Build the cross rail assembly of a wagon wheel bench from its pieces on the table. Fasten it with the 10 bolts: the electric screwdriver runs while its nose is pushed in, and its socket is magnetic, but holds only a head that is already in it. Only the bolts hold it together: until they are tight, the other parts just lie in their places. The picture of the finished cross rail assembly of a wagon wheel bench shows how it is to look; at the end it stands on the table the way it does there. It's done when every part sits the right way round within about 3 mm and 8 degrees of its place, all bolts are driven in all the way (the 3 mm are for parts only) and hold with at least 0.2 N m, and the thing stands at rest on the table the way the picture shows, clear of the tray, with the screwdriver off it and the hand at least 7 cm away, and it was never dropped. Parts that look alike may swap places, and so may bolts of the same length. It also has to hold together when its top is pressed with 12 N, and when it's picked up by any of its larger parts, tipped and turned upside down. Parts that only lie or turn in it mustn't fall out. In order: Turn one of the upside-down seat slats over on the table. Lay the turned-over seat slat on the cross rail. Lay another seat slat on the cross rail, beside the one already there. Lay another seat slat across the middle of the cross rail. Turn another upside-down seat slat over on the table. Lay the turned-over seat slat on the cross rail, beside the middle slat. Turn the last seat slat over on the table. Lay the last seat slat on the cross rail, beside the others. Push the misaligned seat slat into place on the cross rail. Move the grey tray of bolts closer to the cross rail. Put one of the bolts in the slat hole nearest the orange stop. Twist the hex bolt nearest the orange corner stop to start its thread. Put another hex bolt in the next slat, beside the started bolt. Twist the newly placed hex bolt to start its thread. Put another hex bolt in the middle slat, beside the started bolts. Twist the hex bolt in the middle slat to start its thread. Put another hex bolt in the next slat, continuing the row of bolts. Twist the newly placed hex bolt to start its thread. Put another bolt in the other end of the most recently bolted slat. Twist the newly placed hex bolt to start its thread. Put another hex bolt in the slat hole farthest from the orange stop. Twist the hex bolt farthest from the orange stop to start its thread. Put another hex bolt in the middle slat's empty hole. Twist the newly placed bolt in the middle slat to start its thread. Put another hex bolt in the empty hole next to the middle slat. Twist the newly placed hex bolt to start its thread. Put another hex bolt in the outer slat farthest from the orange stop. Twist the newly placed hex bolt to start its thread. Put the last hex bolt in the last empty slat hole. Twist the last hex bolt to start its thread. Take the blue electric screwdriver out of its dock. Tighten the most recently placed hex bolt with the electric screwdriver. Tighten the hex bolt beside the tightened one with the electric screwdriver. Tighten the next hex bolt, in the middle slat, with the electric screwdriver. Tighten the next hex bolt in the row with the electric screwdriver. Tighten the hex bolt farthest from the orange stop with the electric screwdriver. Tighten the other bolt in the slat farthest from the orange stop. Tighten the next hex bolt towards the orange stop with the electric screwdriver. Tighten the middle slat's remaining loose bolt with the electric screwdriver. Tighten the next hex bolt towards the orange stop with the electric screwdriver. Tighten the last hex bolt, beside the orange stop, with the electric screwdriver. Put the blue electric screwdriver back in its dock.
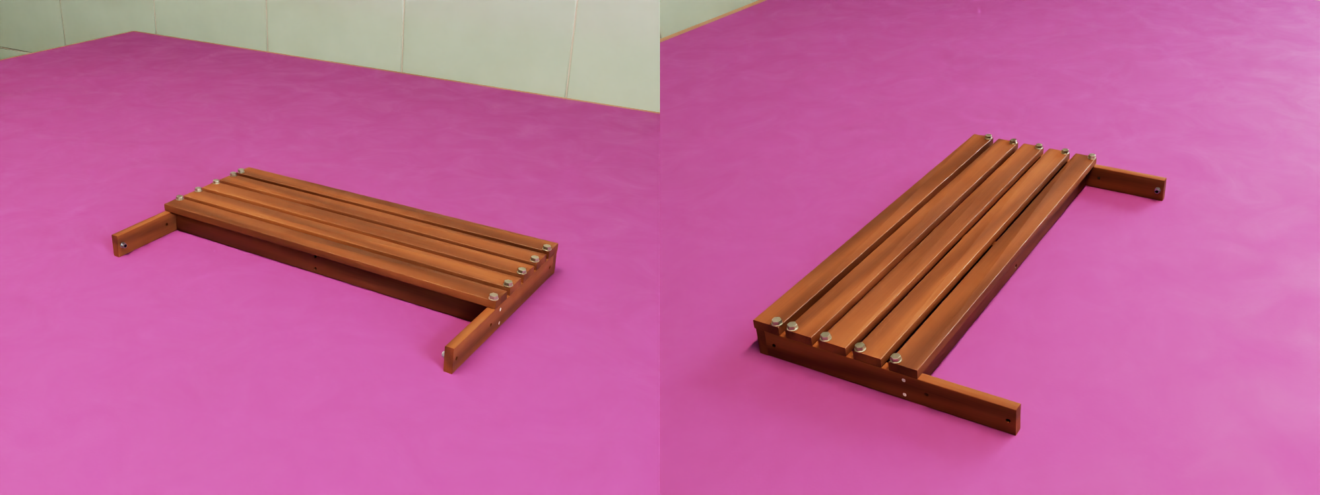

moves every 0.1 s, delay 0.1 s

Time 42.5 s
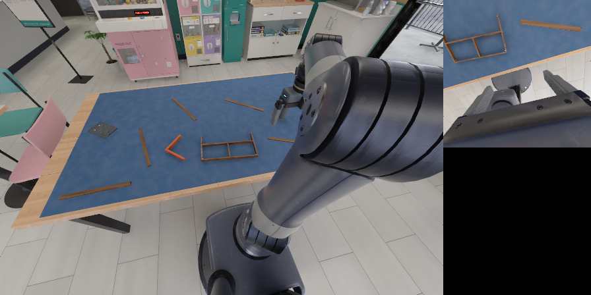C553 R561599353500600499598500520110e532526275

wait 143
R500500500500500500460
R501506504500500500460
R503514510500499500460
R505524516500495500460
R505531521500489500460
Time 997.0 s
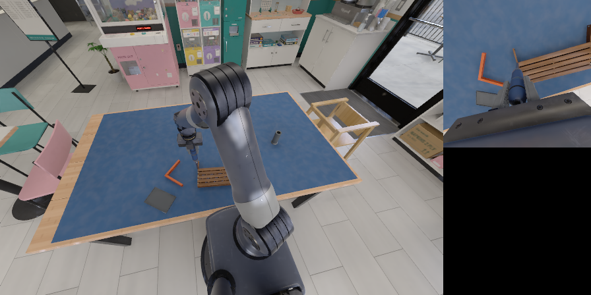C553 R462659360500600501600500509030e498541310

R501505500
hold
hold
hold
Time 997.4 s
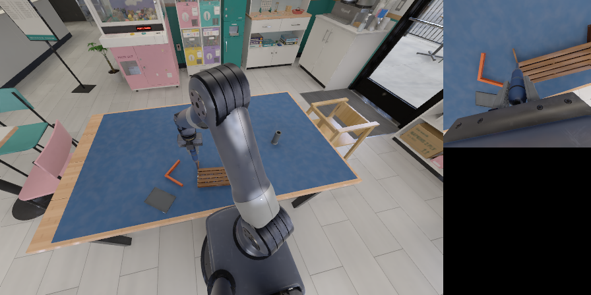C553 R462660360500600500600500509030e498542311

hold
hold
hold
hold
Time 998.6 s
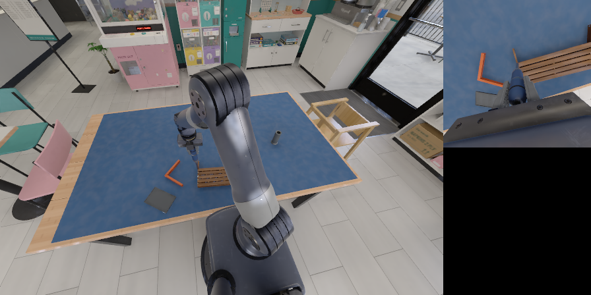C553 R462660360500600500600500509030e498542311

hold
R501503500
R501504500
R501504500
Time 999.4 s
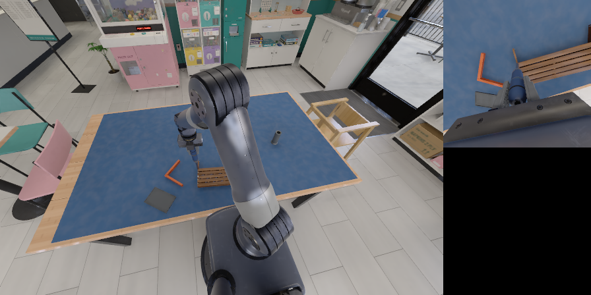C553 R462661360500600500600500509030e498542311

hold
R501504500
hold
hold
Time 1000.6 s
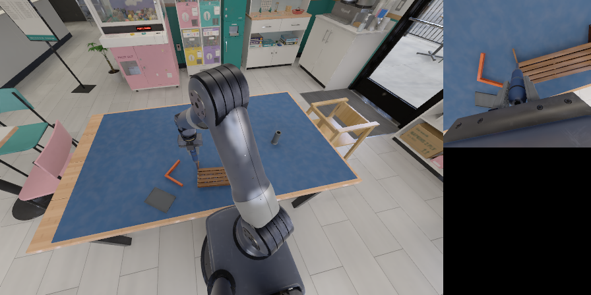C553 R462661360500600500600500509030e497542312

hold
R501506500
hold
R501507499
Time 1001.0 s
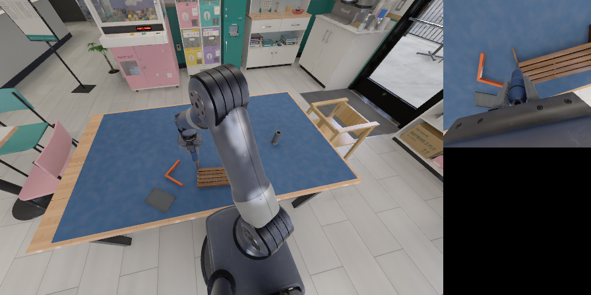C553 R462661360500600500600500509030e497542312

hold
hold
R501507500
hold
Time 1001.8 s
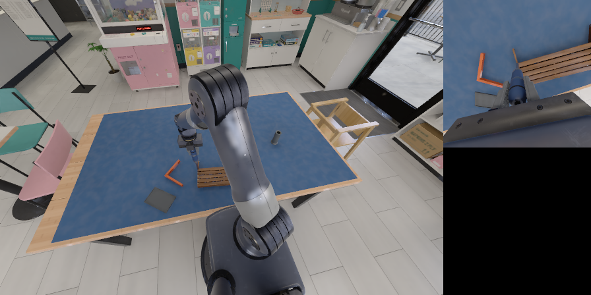C553 R462661360500600500600500509030e497542312

hold
hold
hold
hold
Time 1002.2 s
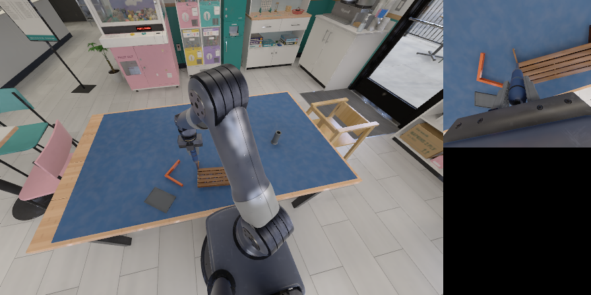C553 R462661360500600500600500510030e497542312

R501507500500501500500
hold
hold
hold
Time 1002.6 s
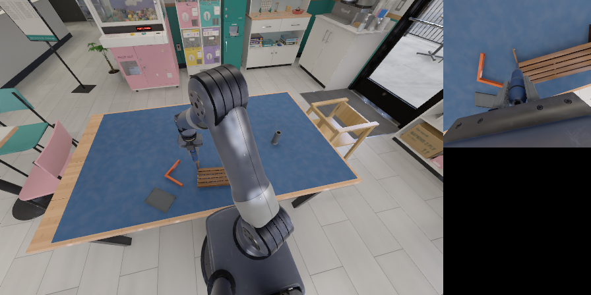C553 R462661360500600500600500509030e497543312

hold
hold
hold
hold
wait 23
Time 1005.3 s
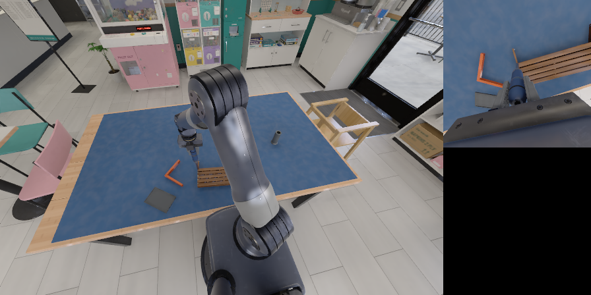C553 R462661360500600500600500509030e497543312

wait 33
R501504499
R501500499
R499497499500500499500
R495499499500500496500
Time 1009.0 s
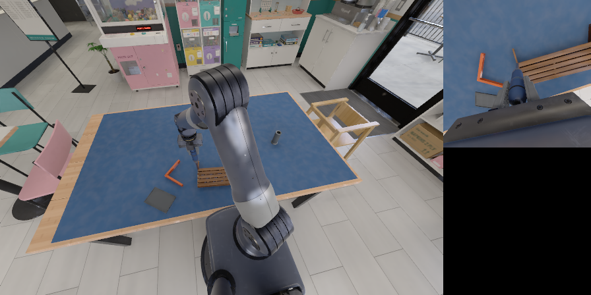C553 R462660360501600500600499509030e497542311

R489502498501500492500
R484502498501500489500
R481503498501500487500
R479504498501500486500
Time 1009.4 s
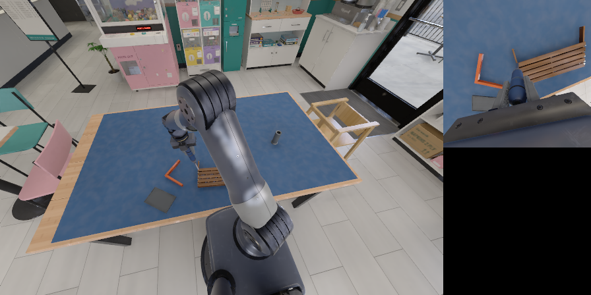C553 R455661359518598501598482508030e488547312

R480505497502499487500
R481506497502500487500
R485504498501500490500
R489502499501500493500
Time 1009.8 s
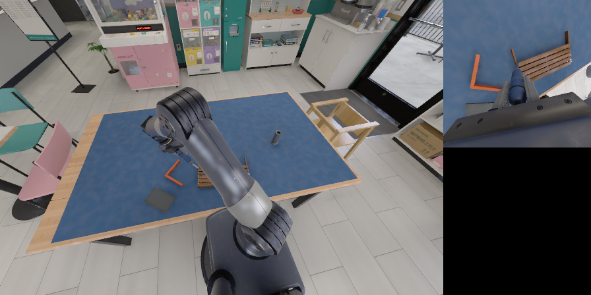C553 R447663359539592503592461508030e476557313

R496497499
R503492500500500503500
R509485500500499506500
R513477501499500508500
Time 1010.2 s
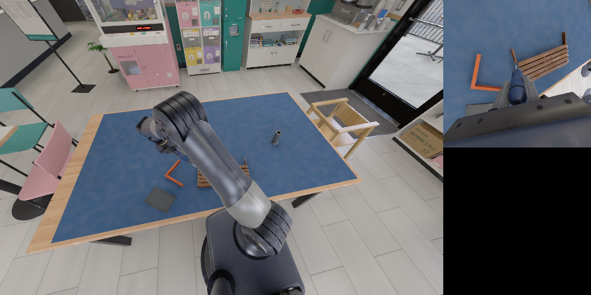C553 R448660359536593504593464508030e478555312

R517472501499500511500
R522472501499500515500
R525472501499500517500
R525474502498500516500
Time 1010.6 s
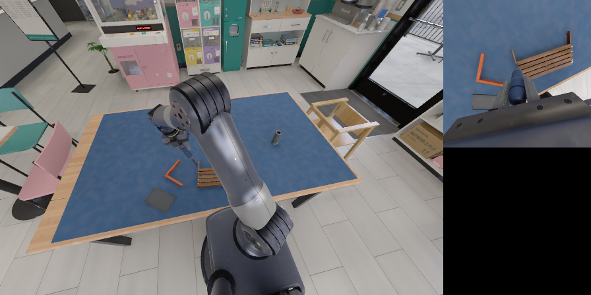C553 R456649359515599502598485509030e494542307

R521477502499500513500
R515480501499500509500
R508486500499500504500
R504493500500500501500
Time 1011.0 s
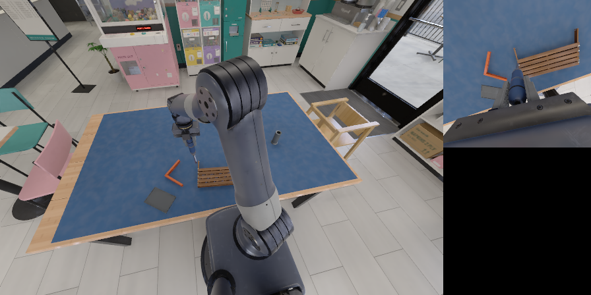C553 R462641360501600500600499509030e504535303

R501498499
hold
hold
hold
hold
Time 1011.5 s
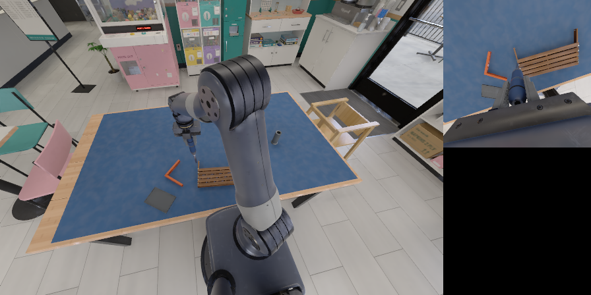C553 R462641360501600500600499509030e504535303

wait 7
R502498500
R508498503
R517497507
R529496512
R539495516
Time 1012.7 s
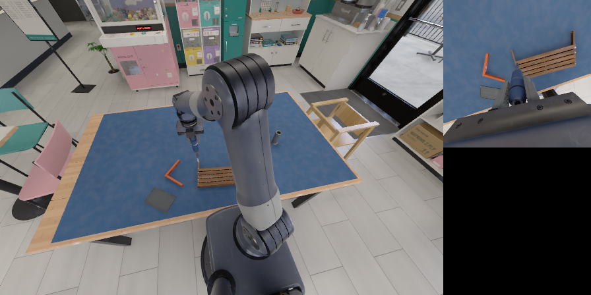C553 R469640363501600500600499509030e507535303

R544495518
R546495519
R546495519
R546495519
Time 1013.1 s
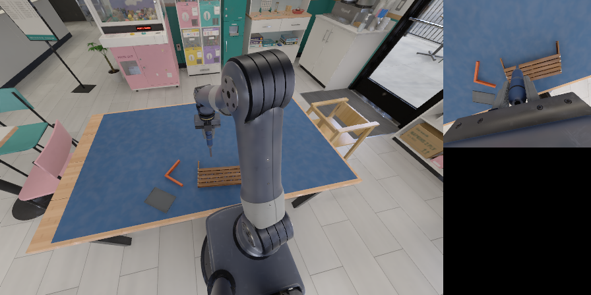C553 R489639371500600500600500509030e515534305

R545495519
R546496520
R546496520
R545495518
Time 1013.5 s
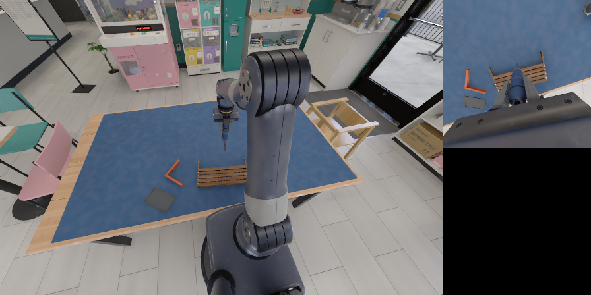C553 R508637380500600500600500509030e522534309

R546494519
R545495519
R545495519
R546495519
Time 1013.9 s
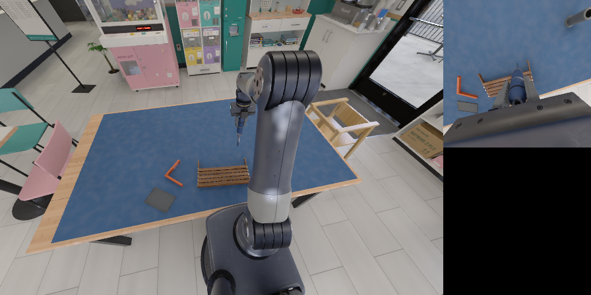C553 R528636389500600500600500509030e529537314

R546495519
R544495518
R545495518
R546496519
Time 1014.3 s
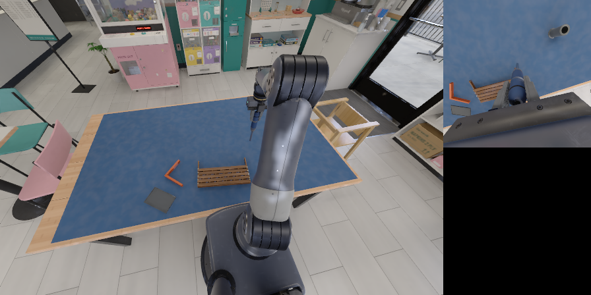C553 R548634397500600500600500509030e537541320

R546496519
R546496518
R545496518
R544495518
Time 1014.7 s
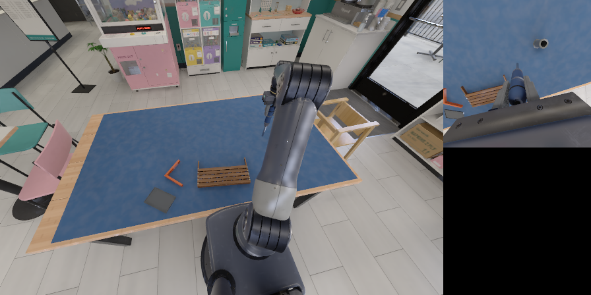C554 R569634406500600499599501510030e548550327

R544495518
R545496518501500499500
R543499517
R538503516
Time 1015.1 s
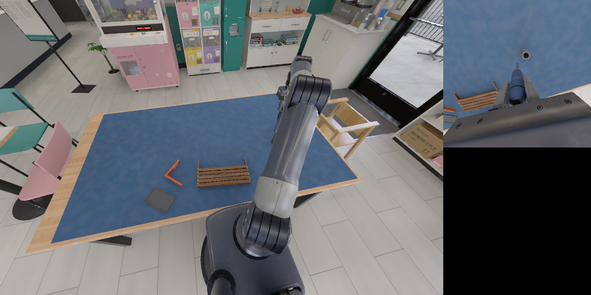C554 R589633414500600500599500510030e558562335

R525509511
R511514505
R501509501
R499502499
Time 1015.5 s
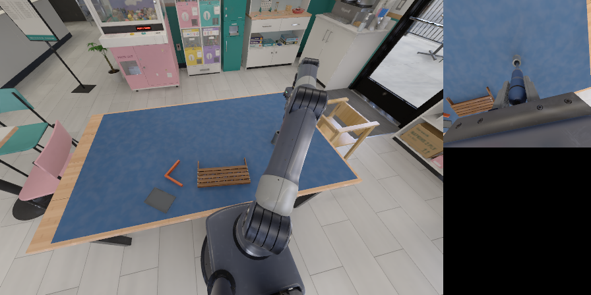C554 R599639418500600500600500510030e566571340

hold
hold
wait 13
R499504498
R499514497
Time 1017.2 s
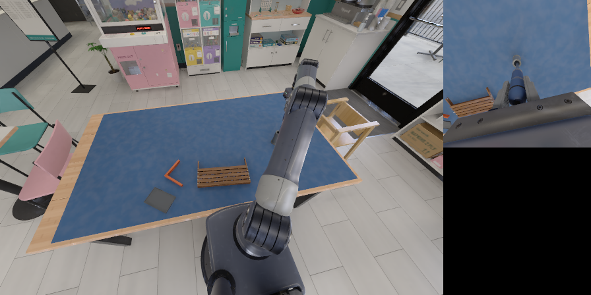C554 R595638417500600500599500510030e562570339

R499525497
R499534498
R500536498
R500531498
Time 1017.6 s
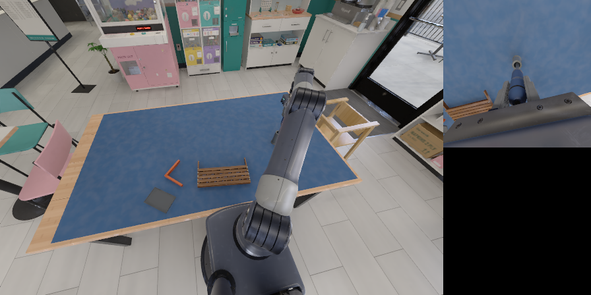C554 R595651417500600500599500510030e563573341

R500525498
R499521498
R499513499
hold
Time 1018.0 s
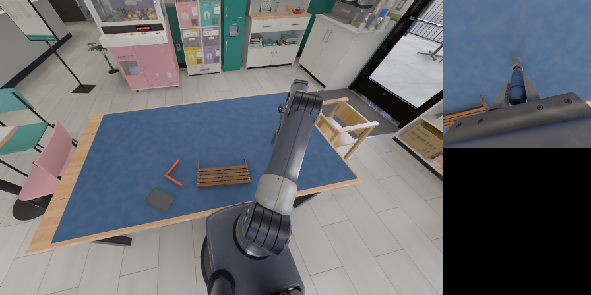C554 R595662417500600500599500510030e564577342

R500499499
R500498499
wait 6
R500499499
R499502499
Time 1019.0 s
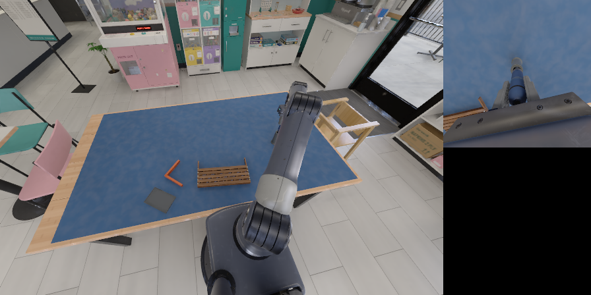C554 R595663417500600500599500510030e564577343

R499504499
R499503499
R500502499
R500502499
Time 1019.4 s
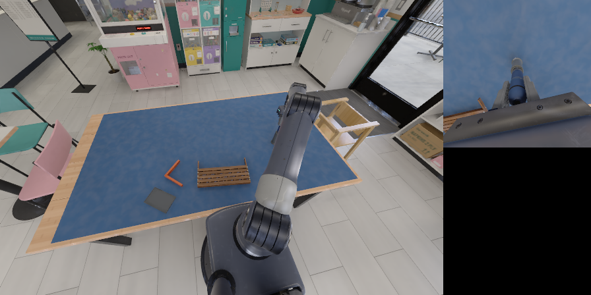C554 R595665417500600500599500510030e564578343

R501502499
R501502498
R500498499500500500500
R500498498
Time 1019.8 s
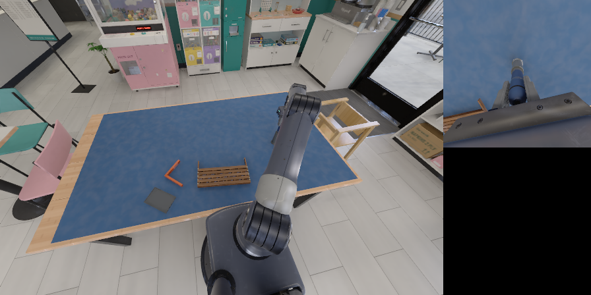C554 R595666417500600501599500510030e564578343

hold
hold
hold
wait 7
R500499498499500499526
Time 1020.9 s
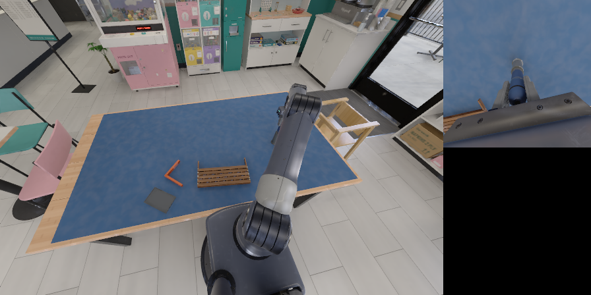C554 R598667418499600501600501510030e567579343

hold
hold
hold
hold
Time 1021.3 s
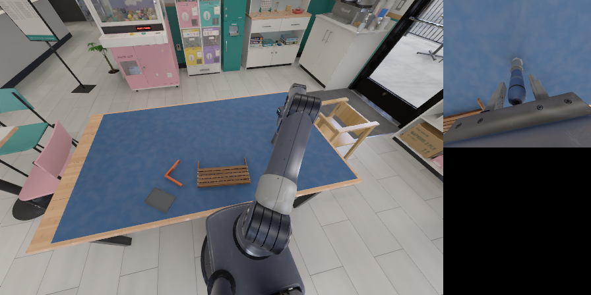C554 R595666417500600500599500510056e564578343

R500499499
R500494499
R500486499
R500476499
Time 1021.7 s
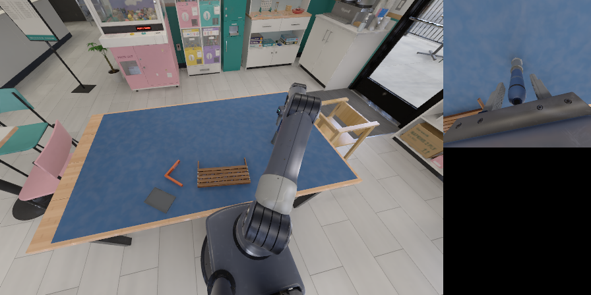C554 R595663417500600500599500510056e564577343

R499468499
R499462499
R499461499
R500468498
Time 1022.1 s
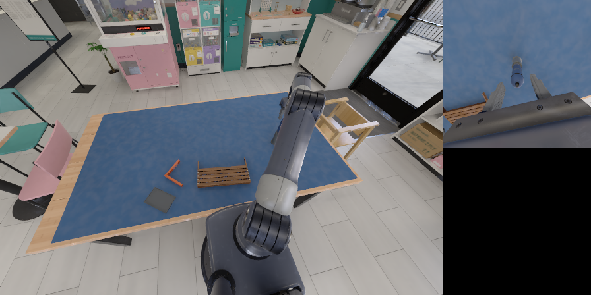C554 R595648417500600500599500510056e563572340

R500475499
R500484499
hold
hold
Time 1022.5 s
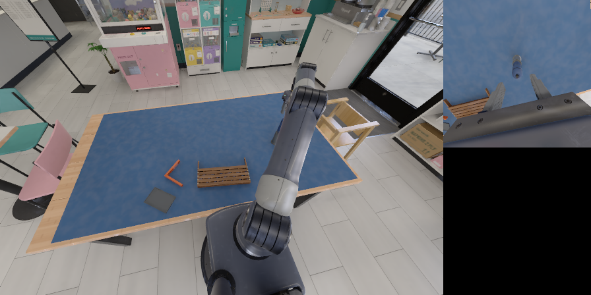C554 R595641417500600500599500510056e562570339

hold
hold
hold
hold
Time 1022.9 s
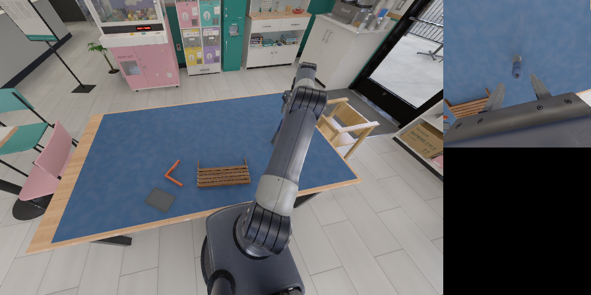C554 R595641417500600500599500510056e562570339

hold
hold
hold
hold
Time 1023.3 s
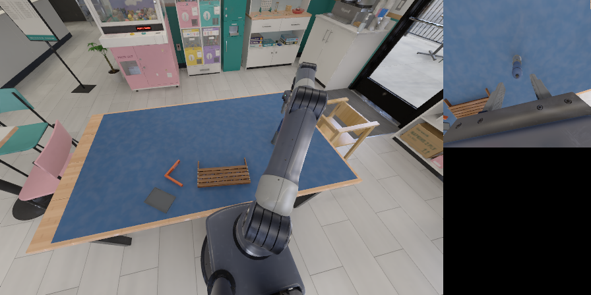C554 R595641417500600500599500510056e562570339

done
